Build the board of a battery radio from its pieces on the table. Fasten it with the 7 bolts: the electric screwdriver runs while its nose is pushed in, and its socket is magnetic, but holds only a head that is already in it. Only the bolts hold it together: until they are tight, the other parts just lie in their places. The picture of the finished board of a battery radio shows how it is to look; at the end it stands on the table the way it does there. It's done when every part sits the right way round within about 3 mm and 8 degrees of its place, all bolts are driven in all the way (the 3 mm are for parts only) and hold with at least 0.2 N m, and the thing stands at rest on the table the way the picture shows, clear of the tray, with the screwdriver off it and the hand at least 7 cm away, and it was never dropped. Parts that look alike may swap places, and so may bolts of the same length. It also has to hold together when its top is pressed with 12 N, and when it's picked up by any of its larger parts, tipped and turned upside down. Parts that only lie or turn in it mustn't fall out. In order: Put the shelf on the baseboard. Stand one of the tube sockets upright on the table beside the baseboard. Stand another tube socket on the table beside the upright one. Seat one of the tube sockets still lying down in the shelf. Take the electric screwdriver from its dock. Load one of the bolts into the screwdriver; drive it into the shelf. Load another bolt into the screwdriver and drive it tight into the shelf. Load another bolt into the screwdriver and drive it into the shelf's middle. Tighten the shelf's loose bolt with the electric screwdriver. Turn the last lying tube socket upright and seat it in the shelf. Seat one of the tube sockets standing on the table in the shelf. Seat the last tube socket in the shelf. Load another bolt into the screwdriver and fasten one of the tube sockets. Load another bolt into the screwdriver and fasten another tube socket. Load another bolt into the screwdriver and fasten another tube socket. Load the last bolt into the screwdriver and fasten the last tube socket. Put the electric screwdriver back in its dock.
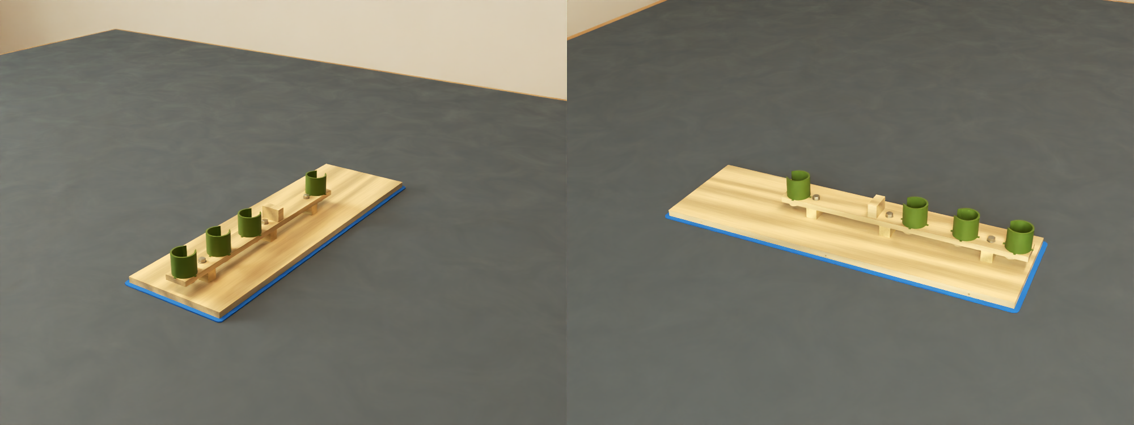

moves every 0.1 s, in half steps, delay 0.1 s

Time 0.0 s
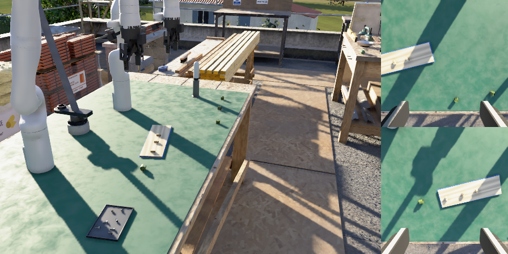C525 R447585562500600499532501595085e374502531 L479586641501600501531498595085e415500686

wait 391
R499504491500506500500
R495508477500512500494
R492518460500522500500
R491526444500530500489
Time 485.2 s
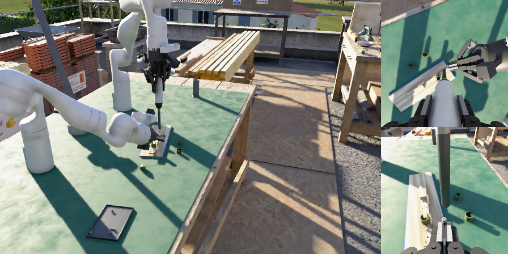C525 R469650546525549583595504469002e395568441 L472601551499600499439498421032e441529623

hold
R499500502501500498500
hold
hold
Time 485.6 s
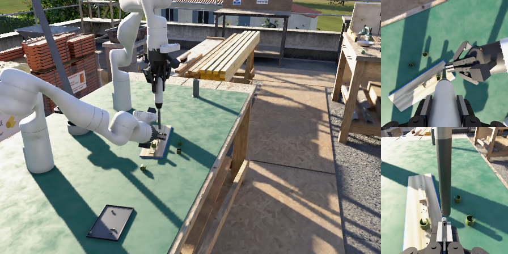C525 R469650548525549583595504469002e395569440 L472601551499600499439498421032e441529623

hold
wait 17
L497502501
L494508504
L494510504
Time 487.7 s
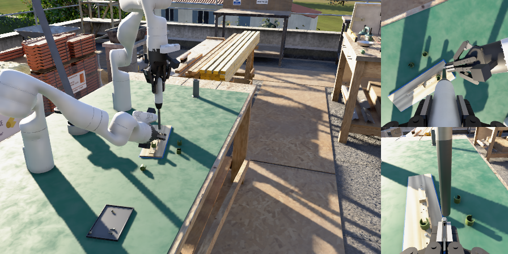C525 R469650547525549583595504469002e395569440 L472602551499600499439498421032e441529623

R500498500 L497510501
L500508500
L502508501
L502504501
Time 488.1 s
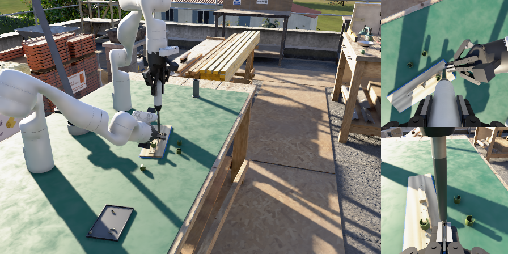C525 R469650547525549583595504469002e395569440 L471605551499600499439498421032e440528624

L500502500
hold
L500502500
hold
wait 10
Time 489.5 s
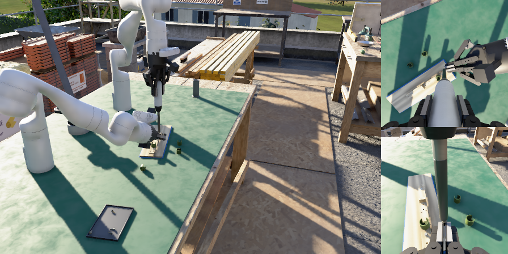C525 R469650547525549583595504469002e395569440 L471605551499600499439498421032e441528624

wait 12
L501500498
hold
L499498496
hold
hold
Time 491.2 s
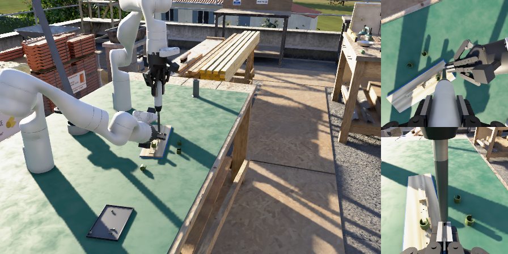C525 R469650548525549583595504469002e395569440 L471605551499600499439498421032e441529623

hold
L501498503
L501498503500488500500
L501498503500474500500
